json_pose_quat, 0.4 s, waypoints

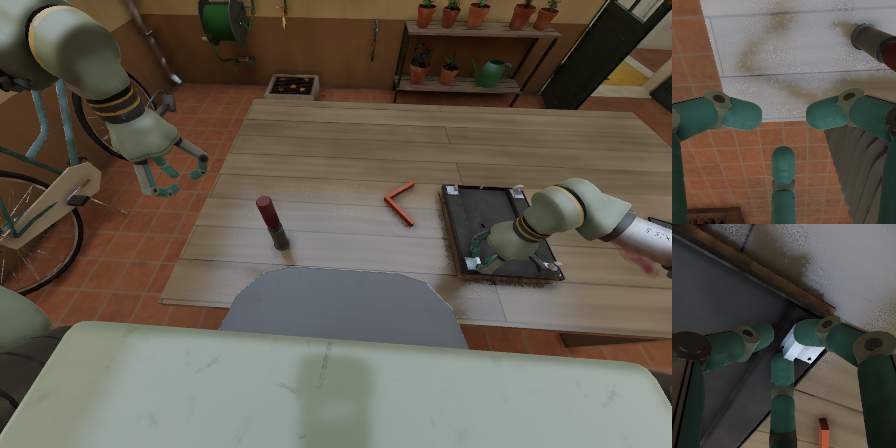R 352 -363 817, -2 7 -100, -1 100 7, 18, tips 0 -17 145, 16 8 145, -15 7 145. L 392 342 1023, 0 0 -100, 46 -89 0, 34, tips 0 25 133, 21 -13 132, -22 -13 132. Base. Camera 94 4 1367, 53 4 -85, 7 -100 0
{"right": {"position": [0.352, -0.363, 0.817], "rotation": [0.009, 0.007, -0.999, -0.036], "gripper": 0.018, "thumb": [0.000, -0.017, 0.145], "index": [0.016, 0.008, 0.145], "middle": [-0.015, 0.007, 0.145]}, "left": {"position": [0.392, 0.342, 1.023], "rotation": [0.002, 0.971, 0.238, -0.002], "gripper": 0.034, "thumb": [0.000, 0.025, 0.133], "index": [0.021, -0.013, 0.132], "middle": [-0.022, -0.013, 0.132]}, "base": [0.000, 0.000, 0.000]}

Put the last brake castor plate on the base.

{"right": {"position": [0.353, -0.362, 0.814], "rotation": [0.012, 0.010, -0.999, -0.031], "gripper": 0.013, "index": [0.011, 0.007, 0.144], "middle": [-0.010, 0.006, 0.144]}, "left": {"position": [0.391, 0.343, 1.022], "rotation": [0.000, 0.971, 0.238, 0.000], "gripper": 0.035}, "base": [0.000, 0.001, 0.000]}
